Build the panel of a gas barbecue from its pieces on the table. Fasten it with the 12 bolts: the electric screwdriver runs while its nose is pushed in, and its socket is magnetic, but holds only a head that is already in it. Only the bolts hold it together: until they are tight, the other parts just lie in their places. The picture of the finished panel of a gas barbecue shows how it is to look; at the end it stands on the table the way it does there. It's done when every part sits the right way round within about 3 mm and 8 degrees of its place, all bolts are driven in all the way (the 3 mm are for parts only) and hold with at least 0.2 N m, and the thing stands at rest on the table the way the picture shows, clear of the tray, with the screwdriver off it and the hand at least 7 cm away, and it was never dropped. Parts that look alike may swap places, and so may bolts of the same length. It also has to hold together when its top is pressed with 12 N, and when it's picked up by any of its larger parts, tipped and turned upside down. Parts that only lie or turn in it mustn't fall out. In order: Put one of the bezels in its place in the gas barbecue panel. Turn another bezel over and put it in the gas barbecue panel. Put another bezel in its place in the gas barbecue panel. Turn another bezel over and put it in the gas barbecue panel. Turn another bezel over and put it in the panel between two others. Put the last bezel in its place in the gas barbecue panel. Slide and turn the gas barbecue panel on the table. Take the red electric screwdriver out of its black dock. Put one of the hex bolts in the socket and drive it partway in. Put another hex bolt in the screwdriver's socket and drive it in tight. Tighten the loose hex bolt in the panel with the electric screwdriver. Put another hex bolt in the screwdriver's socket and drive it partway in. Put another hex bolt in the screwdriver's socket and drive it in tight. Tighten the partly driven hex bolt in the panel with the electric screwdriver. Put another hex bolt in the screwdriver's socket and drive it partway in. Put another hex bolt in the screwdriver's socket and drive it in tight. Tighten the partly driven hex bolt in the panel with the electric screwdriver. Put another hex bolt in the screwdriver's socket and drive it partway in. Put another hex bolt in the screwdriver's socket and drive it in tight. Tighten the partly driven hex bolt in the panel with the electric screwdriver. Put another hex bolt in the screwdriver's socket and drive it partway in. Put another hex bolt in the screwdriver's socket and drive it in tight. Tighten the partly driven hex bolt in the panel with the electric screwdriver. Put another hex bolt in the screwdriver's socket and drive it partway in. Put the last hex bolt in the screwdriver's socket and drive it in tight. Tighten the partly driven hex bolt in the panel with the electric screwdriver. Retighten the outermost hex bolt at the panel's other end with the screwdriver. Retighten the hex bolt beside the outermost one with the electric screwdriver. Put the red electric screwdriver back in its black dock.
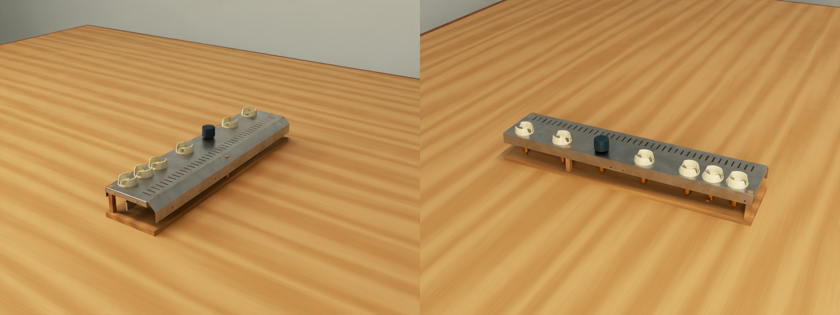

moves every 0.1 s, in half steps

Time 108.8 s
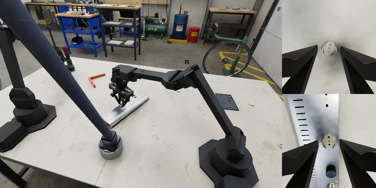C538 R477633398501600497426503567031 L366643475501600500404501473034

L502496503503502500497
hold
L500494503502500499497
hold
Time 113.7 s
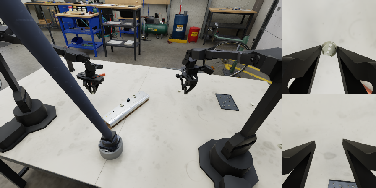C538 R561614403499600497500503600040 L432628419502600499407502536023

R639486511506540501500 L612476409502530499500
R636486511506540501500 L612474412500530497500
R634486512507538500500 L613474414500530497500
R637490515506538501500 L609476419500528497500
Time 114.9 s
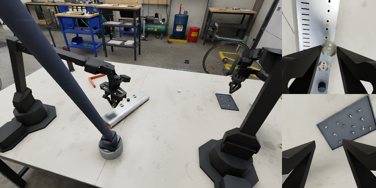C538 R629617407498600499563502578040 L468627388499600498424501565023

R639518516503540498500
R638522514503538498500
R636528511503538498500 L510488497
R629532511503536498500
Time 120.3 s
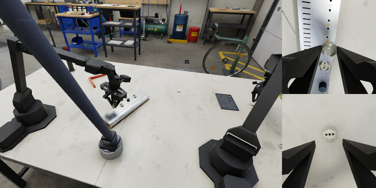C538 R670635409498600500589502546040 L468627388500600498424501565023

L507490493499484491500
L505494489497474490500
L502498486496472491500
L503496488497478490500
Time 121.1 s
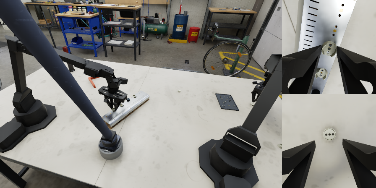C538 R671635409498600500589502546040 L468631387503600497414504551023

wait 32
L506478498
L506490501499500496500
L504500502
L504506502
L502508503499498498500
hold
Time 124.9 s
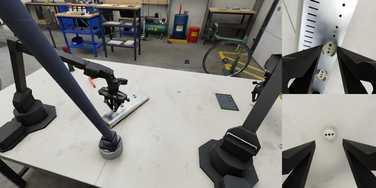C538 R671635409498600500589502546040 L468633386504600496414505551023

L504500505
hold
L504498505
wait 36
L504492505500500497500
L508478504500500493500
L511464505499500491500
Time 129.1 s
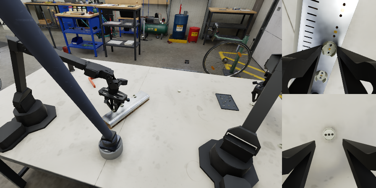C538 R671635410498600500589502546040 L468633387503600496414505551023

L514460505
L511464505
L508480504500498493500
L504494502499500496500
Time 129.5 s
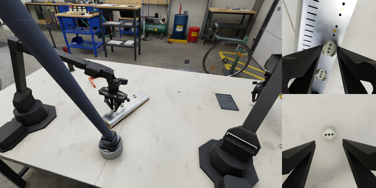C538 R671635410498600500589502546040 L468633387503600495414505551023

L504498502
L501500502
hold
L501498502
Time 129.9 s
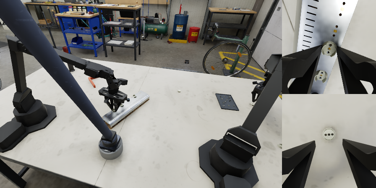C538 R671635410498600500589502546040 L468633387504600495414506551023

L501498502
hold
hold
hold
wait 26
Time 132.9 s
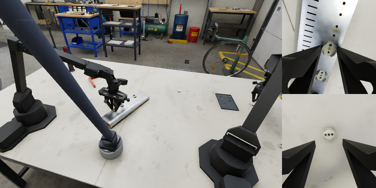C538 R671635410498600500589502546040 L468633387504600495414506551023

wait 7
L504494502
L506488501501500494508
L507486500
hold
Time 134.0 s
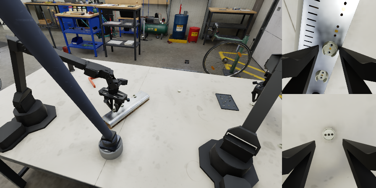C538 R671635410498600500589502546040 L468633387505600495414507551030

hold
hold
hold
hold
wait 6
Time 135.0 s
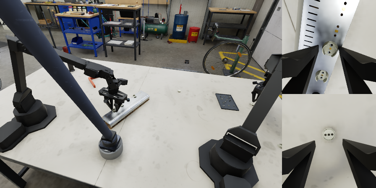C538 R671635410498600500589502546040 L468633387505600495414507551030

hold
hold
hold
hold
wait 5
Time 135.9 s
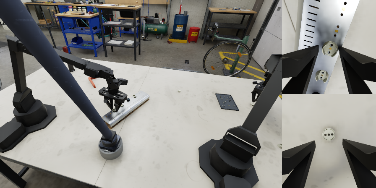C538 R671635410498600500589502546040 L468633387505600495414507551030

hold
hold
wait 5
L506486501
L506482501502504496500
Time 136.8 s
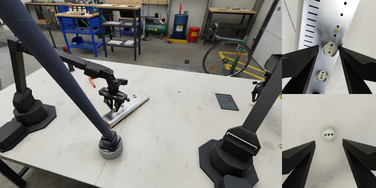C538 R671635410498600500589502546040 L468633387505600495414507551030

L509472499505518494500
L512462499507530493500
L513458498509538491500
L513458498507534493500
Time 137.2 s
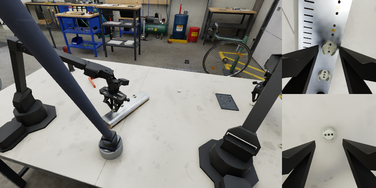C538 R671635410498600500589502546040 L468632387504600497421505562031

L513460498504522492500
L512466499
L510482500503504493500
L508494501502502496500
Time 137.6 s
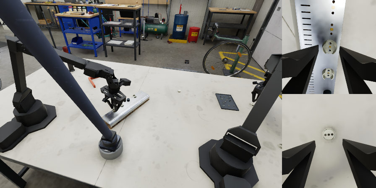C538 R671635410498600500589502546040 L468632387503600498427504569031

L506500501
L502504499502502499500
hold
L502502499
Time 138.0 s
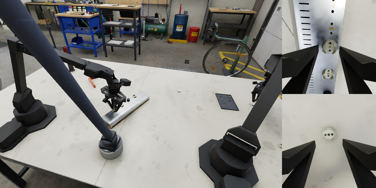C538 R671635410498600500589502546040 L469632387504600498428504569031

hold
hold
hold
hold
L503494498500500497497
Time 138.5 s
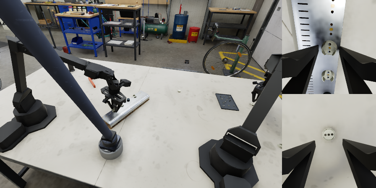C538 R671635410498600500589502546040 L468633387503600498428503569031

hold
L503494498499500498497
L503494498499500498497
hold
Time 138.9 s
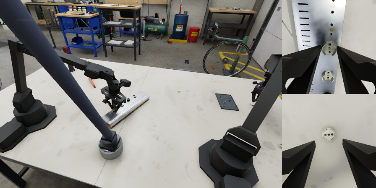C538 R671635410498600500589502546040 L468633387503600498428503569025

L503494500500502497497
hold
L503492500500502497497
hold
L503492500500500497500
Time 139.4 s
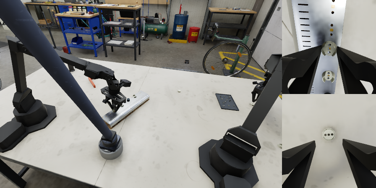C538 R671635410498600500589502546040 L468633387503600498428504569023

hold
hold
hold
hold
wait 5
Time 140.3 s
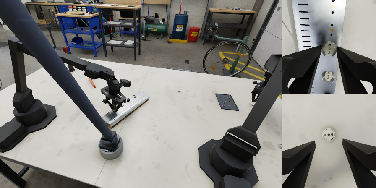C538 R671635410498600500589502546040 L468633387503600498428504569023

hold
hold
hold
hold
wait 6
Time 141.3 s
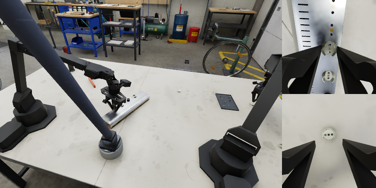C538 R671635410498600500589502546040 L468633387503600498428504569023

hold
hold
hold
hold
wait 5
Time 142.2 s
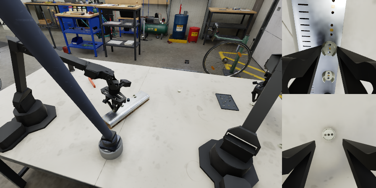C538 R671635410498600500589502546040 L468633387503600498428504569023

hold
R505484504
hold
hold
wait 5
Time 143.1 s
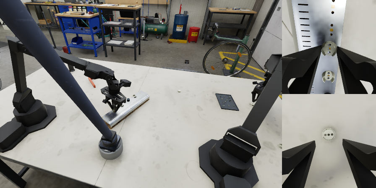C538 R671635410498600500589502546040 L468633387503600498428504569023

hold
hold
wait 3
L503488500499500496500
L504476502495500489500
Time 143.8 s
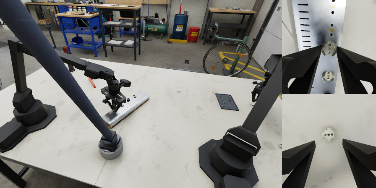C538 R671635410498600500589502546040 L468633387503600498428504569023

L505468504491498484500
L505464504491498484500
L507466503494498485500
L507472503
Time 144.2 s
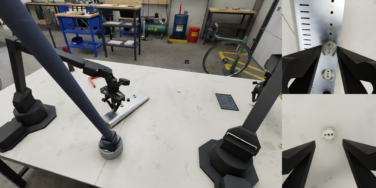C538 R671635410498600500589502546040 L468632387507600494428509569023

L506478501
L506482501
L507486503501498494500
L505492504500498497500
L505498504
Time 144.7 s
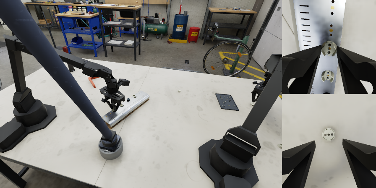C538 R671635410498600500589502546040 L468633387508599493428511568023

hold
hold
hold
L505498504499500498500
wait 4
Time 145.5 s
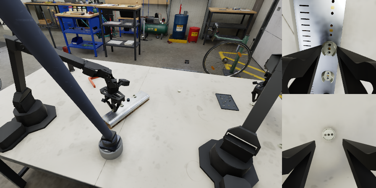C538 R671635410498600500589502546040 L468633387508599493428511568023

hold
hold
hold
hold
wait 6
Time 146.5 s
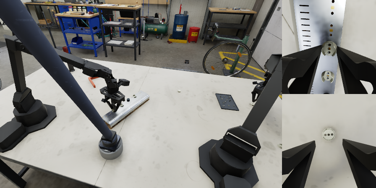C538 R671635410498600500589502546040 L468633387508599493428511568023

hold
hold
hold
hold
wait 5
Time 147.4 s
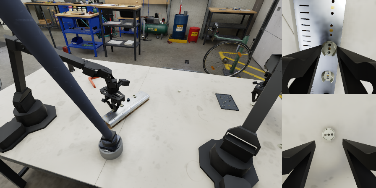C538 R671635410498600500589502546040 L468633387508599493428511568023

hold
hold
hold
hold
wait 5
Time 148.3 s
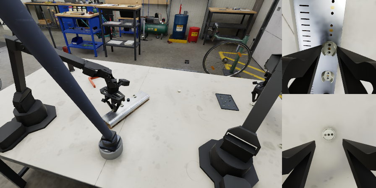C538 R671635410498600500589502546040 L468633387508599493428511568023

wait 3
L505494504
L507480503502500496500
L511466502503502493500
L511460502
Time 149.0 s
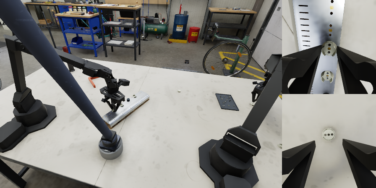C538 R671635410498600500589502546040 L468633387508599493428510569023

L513462501503500493500
L512474499501500494500
L510488500502500496500
L507496500500500497500
L504500499
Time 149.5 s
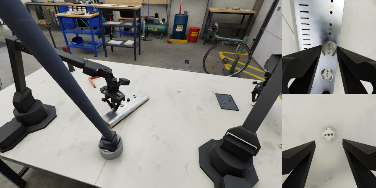C538 R671635410498600500589502546040 L468632387507600494428509569023

L504502499
hold
hold
hold
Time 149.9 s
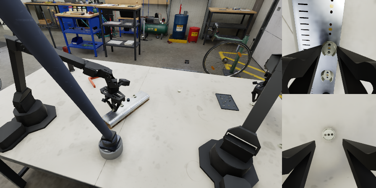C538 R671635410498600500589502546040 L468633387507600494428510568023

hold
hold
hold
hold
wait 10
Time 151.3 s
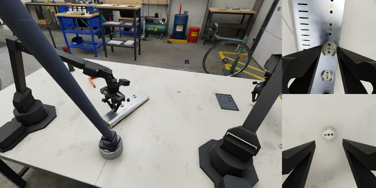C538 R671635410498600500589502546040 L468633387507600494428510568023

hold
hold
hold
hold
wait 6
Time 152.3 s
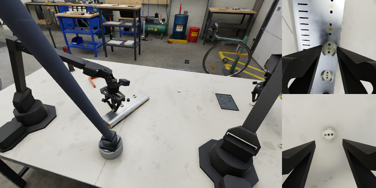C538 R671635410498600500589502546040 L468633387507600494428510568023

hold
hold
hold
hold
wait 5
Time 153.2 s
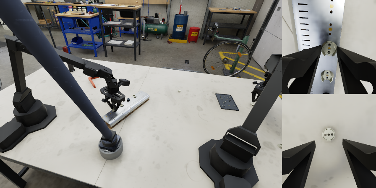C538 R671635410498600500589502546040 L468633387507600494428510568023

hold
hold
L506490501500500497500
L508484501501500494508
hold
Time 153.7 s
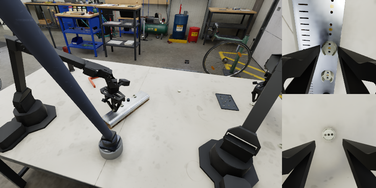C538 R671635410498600500589502546040 L468633387507600494428510569030

hold
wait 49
R504494505503500498497
R502512506502500499500
R500528507502498499497
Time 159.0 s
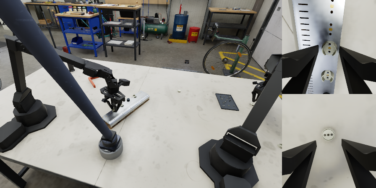C538 R671635410498600501589501546037 L468633387507600494428510569031

R496538505
R495532506
R496522508
R497512507
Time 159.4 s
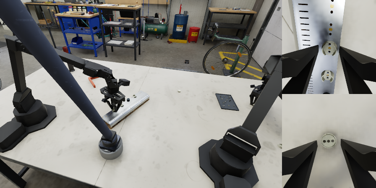C538 R671642410498600500589502546035 L468633387507600494428510569031

hold
hold
hold
hold
R501496504502500499497
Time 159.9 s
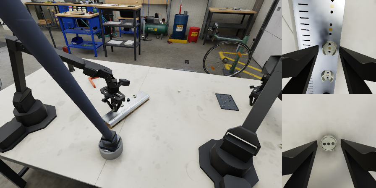C538 R671643410498600500589502546035 L468633387507600494428510569031

hold
R501494504502500499497
hold
R501492504502500499497
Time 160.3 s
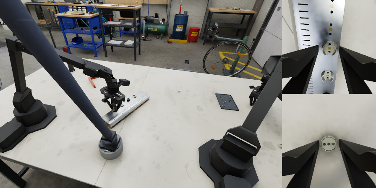C538 R671643410498600500589502546029 L468633387507600494428510569031

hold
R501492504502500499497
hold
R501492504502500499497
hold
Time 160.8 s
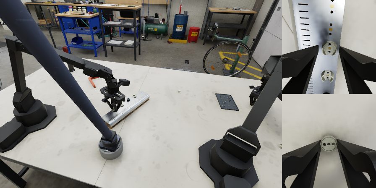C538 R671643410498600500589502546022 L468633387507600494428510569031

R501492504502500499497
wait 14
R503480508505500496500 L511476502
R507462513506500495500 L513468501501500492500
R509452513508500494500 L514460502
R511444515 L514454502500500490500
R501438514509498496500 L517444510495500489500
